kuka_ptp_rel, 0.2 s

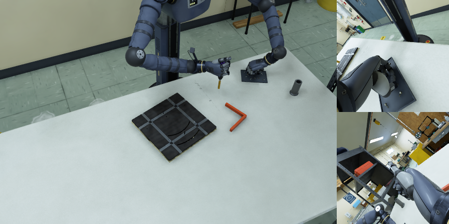R joints 55 54 -105 116 97 53 44, 476 -70 265, 27 95 14, 94 -29 18, 0, tips 67 95 80, 22 35 68, 5 30 60, -11 27 56, -28 41 72. L joints 51 33 -75 68 -81 84 68, 456 179 -1, 0 0 -100, 76 65 0, 0, tips 18 -39 106, 19 -52 107, 7 -44 71, -10 -40 63, -21 -39 57. Torso joints 737. Base. Camera 1246 -1119 1369, -49 41 -77, 64 77 0

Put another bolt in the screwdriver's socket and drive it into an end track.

L: PTP_REL {A1 0.60, A2 0.98, A3 0.25, A4 1.95, A5 0.34, A6 0.62, A7 1.25}
L: SET_index({index_x -0.6, index_y -0.4, index_z 1.1})
L: SET_middle({middle_x 0.0, middle_y -0.1, middle_z -2.2})
L: SET_ring({ring_x 0.0, ring_y 0.0, ring_z -2.1})
L: SET_little({little_x 0.0, little_y -1.0, little_z -1.7})
